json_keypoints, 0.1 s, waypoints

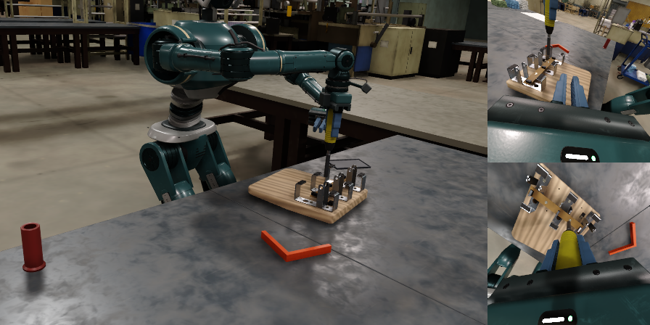R 547 -79 1003, 0 -1 -100, 71 -71 0, 33. L 419 140 943, 17 -96 -23, -99 -17 0, 10. Base. Camera 1007 -1362 1353, -48 81 -33, 85 52 5
{"right": {"points": [547.8, -78.4, 1122.9, 528.8, -60.4, 1002.9, 566.1, -97.8, 1003.0]}, "left": {"points": [398.7, 255.1, 970.4, 403.9, 137.4, 943.2, 433.6, 142.6, 943.2]}, "base": [0.0, 0.0, 0.000]}

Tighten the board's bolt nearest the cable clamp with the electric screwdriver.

{"right": {"points": [547.6, -84.4, 1112.8, 540.4, -77.0, 992.8, 554.6, -91.3, 992.8]}, "left": {"points": [397.7, 255.1, 970.1, 403.9, 137.4, 943.0, 433.5, 142.8, 943.0]}, "base": [0.0, -0.3, 0.000]}
